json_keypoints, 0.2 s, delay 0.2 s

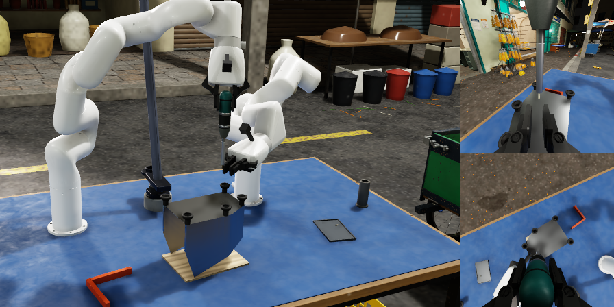R 389 64 483, 36 -16 -92, -42 -91 -1, 34. L 371 103 276, 51 -85 -16, -86 -51 0, 16. Camera 1766 -601 882, -84 42 -34, 43 90 5
{"right": {"points": [346.5, 83.1, 593.2, 400.9, 88.7, 483.0, 378.0, 39.5, 482.6]}, "left": {"points": [310.6, 204.2, 295.7, 355.8, 93.3, 276.3, 386.7, 111.8, 276.2]}}

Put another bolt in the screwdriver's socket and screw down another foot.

{"right": {"points": [334.6, 82.1, 586.9, 383.1, 80.5, 476.7, 377.9, 61.0, 476.5]}, "left": {"points": [320.5, 253.4, 298.6, 365.3, 145.9, 264.8, 396.1, 164.4, 265.8]}}
